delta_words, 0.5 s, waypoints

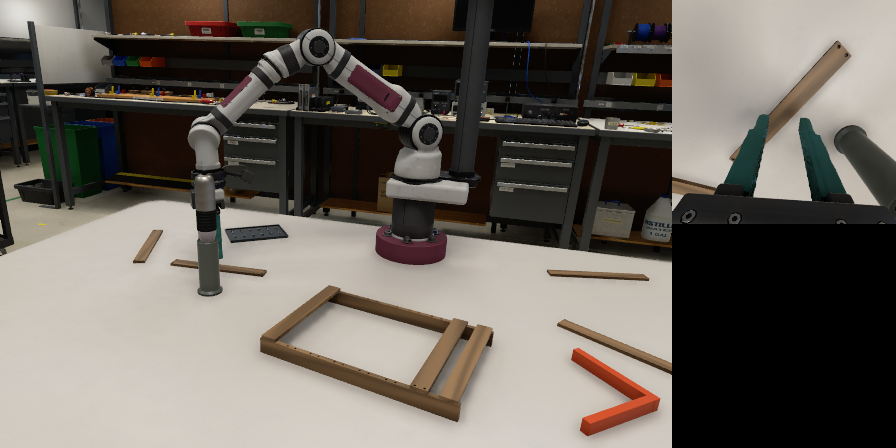R -244 384 978, 5 100 -2, 41 -4 -91, 34. Camera 428, 1 31 95, 100 -3 0

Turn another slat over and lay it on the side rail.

R left 88 down 19 away 20 tipaway 2 cw 34 tipleft 2
